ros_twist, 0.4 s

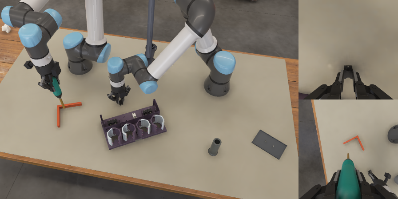R 469 -326 1096, 0 2 -100, -100 8 1, 36. L 285 -105 794, 0 0 -100, -65 76 0, 20. Camera 1122 219 2011, -58 -11 -81, -19 98 0

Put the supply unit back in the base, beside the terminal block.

right_twist: {linear: {x: 0.000, y: 0.000, z: 0.000}, angular: {x: 0.00, y: 0.00, z: 0.00}}
right_gripper: {position: 0.026}
left_twist: {linear: {x: 0.010, y: 0.007, z: 0.090}, angular: {x: 0.00, y: 0.00, z: -0.01}}
left_gripper: {position: 0.010}
